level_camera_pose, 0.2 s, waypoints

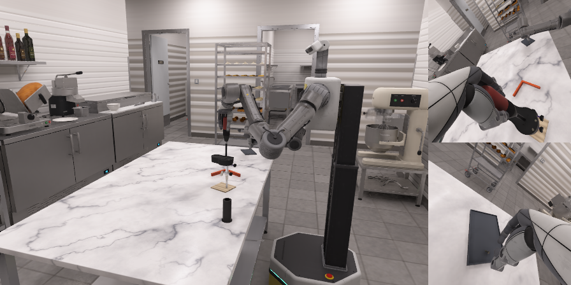R 293 617 2257, 1 100 1, 37 -1 93, 3, tips 17 37 122, 19 64 124, 6 47 80, -11 44 71. L 69 315 1562, 0 100 1, 23 1 -97, 28, tips 15 -29 134, 25 -73 135, 7 -74 135, -11 -68 131. Base. Camera 1424, 0 24 97, 100 0 0
R573654814501600501537499593003t500500500i500500500m500500500r500500500 L517579640500600501523501403028t500500500i500500500m500500500r500500500 B500500500

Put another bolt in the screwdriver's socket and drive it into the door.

Ri500501500 L517578640500600501523501403013t503457480i497527489m499515494
